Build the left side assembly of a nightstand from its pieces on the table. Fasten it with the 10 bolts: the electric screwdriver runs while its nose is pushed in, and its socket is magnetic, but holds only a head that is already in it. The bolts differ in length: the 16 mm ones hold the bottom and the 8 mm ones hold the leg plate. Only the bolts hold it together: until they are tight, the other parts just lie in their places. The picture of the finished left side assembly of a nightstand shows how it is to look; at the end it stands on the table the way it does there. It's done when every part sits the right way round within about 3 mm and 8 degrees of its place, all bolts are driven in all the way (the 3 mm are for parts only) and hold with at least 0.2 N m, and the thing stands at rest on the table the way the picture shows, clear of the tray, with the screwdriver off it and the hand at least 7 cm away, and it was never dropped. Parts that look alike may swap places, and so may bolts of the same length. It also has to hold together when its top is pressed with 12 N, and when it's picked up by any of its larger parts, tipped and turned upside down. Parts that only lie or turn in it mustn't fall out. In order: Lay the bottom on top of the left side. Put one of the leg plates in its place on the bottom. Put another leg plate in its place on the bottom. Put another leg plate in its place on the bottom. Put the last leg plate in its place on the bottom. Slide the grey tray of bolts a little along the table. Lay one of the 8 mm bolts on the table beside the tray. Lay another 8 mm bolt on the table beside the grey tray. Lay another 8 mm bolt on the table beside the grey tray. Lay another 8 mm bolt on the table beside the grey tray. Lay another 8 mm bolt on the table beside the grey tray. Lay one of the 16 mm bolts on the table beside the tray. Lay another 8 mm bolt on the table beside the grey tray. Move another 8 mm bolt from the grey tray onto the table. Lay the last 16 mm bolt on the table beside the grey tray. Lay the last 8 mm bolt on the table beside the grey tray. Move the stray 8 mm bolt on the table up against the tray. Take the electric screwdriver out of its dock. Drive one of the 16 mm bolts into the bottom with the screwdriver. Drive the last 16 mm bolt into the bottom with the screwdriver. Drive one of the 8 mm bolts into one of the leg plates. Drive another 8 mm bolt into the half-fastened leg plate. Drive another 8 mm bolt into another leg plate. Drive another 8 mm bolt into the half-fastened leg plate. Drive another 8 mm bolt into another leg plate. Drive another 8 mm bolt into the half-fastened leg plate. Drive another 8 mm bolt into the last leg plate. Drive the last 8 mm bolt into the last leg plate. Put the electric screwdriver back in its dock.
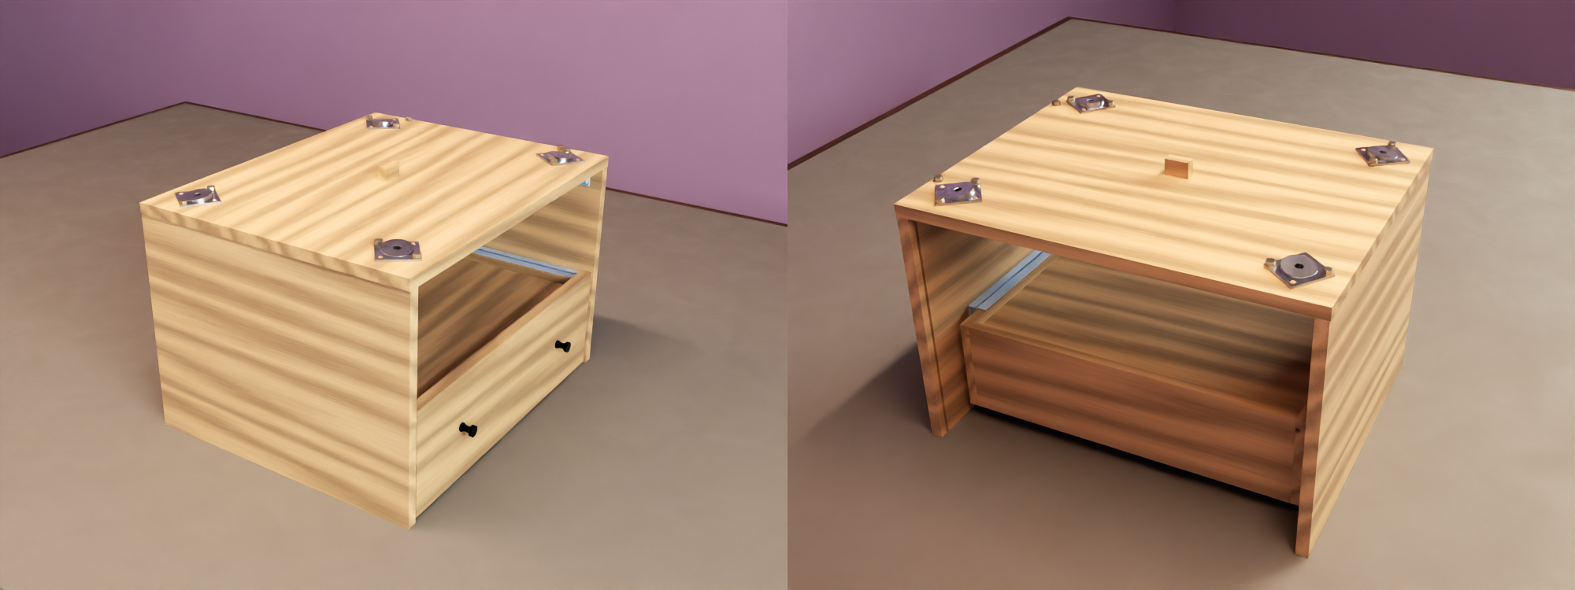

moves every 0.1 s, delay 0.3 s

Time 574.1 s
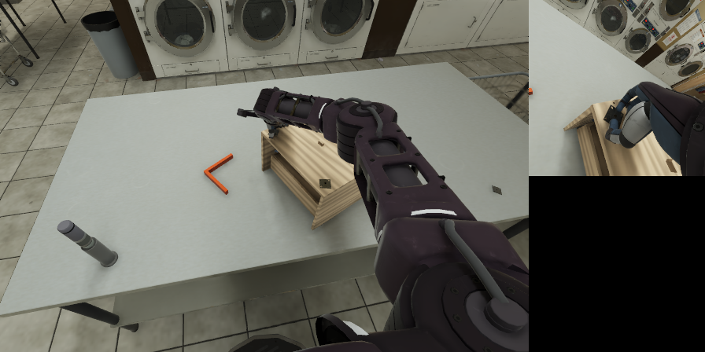C551 R506632403500600501530499595008t514525591i515554591m505538553r492536547l482535543e541567329 E474551

R500499499m500499502r500500502
Rt501503499
Rr500499501l501500501
Rm500500501
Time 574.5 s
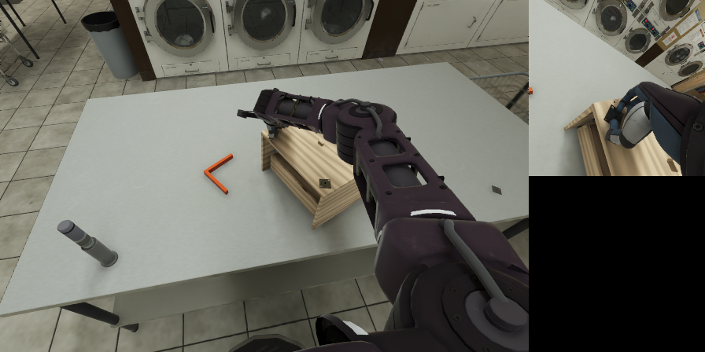C551 R506633403500600501530499595008t514525591i515554591m505538555r492536548l482534544e540567329 E474551

hold
hold
hold
hold
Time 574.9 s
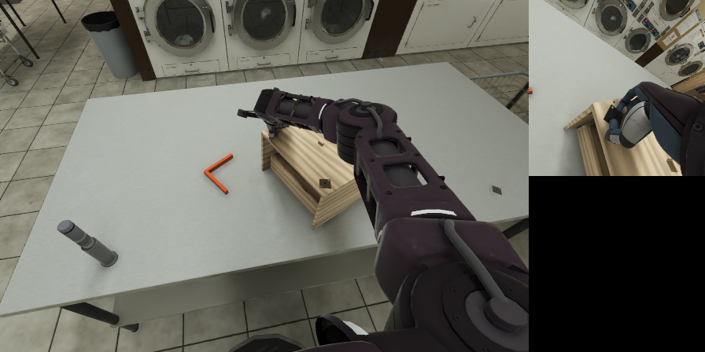C551 R506633403500600501530499595008t514525591i515554591m505537556r492535550l482534545e541567329 E474551

hold
Rr500500501
hold
hold
Rm500500501
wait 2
R500499498500501500500
R500500498i500498500
R501500499
hold
